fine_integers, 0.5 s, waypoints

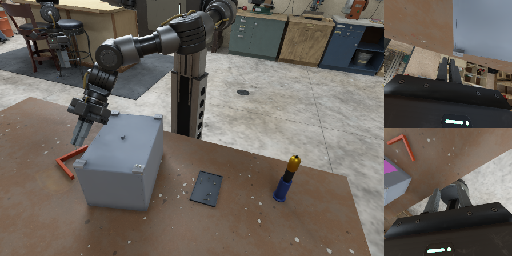R 469 -333 284, 11 21 -97, -19 -96 -22, 39. L 775 131 243, 70 6 -71, -17 98 -8, 6. Base. Camera 1058 660 678, -72 -38 -58, -50 87 5
46942,-33263,28369,-29042,2990,-1249,3938,77457,13067,24287,-2414,23519,-152,608,0,0,0

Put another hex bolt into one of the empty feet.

46870,-33200,28449,-29037,2985,-1244,3938,79716,12750,23287,-1589,23359,441,10,-9,2,2
